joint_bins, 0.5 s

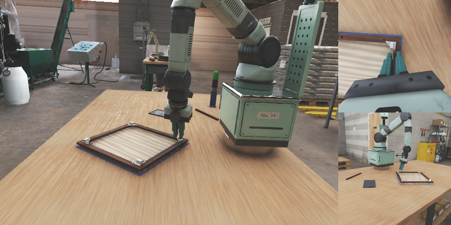R joints -24 48 -2 131 -39 14 -7, 292 45 58, -9 -23 -97, -93 37 0, 13. Camera 373 879 396, -4 -96 -29, -100 3 5

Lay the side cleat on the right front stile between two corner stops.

143 124 119 132 135 129 142 67
